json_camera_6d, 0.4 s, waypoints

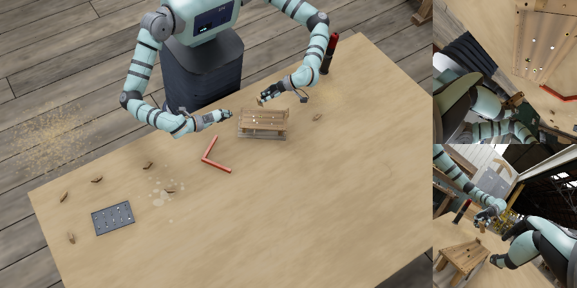R 35 -101 1578, 57 6 82, 77 -39 -51, 20, tips 13 17 105, 13 63 105, 5 36 62. L 176 -174 1642, -82 57 -8, 29 29 -91, 5, tips 14 -27 104, 14 -52 105, 6 -38 52. Base. Camera 1492, 0 -52 -86
{"right": {"position": [0.035, -0.101, 1.578], "rotation": [-0.288, -0.920, 0.267, 0.769, -0.389, -0.508], "gripper": 0.020, "thumb": [0.013, 0.017, 0.105], "index": [0.013, 0.063, 0.105], "middle": [0.005, 0.036, 0.062]}, "left": {"position": [0.176, -0.174, 1.642], "rotation": [0.496, 0.768, 0.406, 0.292, 0.294, -0.910], "gripper": 0.005, "thumb": [0.014, -0.027, 0.104], "index": [0.014, -0.052, 0.105], "middle": [0.006, -0.038, 0.052]}, "base": [0.000, 0.000, 0.000]}

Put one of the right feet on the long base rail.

{"right": {"position": [0.043, -0.112, 1.570], "rotation": [-0.130, -0.984, 0.122, 0.689, -0.178, -0.702], "gripper": 0.018, "thumb": [0.013, 0.018, 0.105], "index": [0.013, 0.061, 0.105], "middle": [0.005, 0.036, 0.063]}, "left": {"position": [0.126, -0.156, 1.596], "rotation": [0.281, 0.905, 0.321, 0.403, 0.192, -0.895], "gripper": 0.000, "thumb": [0.015, -0.037, 0.101], "index": [0.014, -0.042, 0.102], "middle": [0.006, -0.037, 0.053]}, "base": [0.000, 0.000, 0.000]}
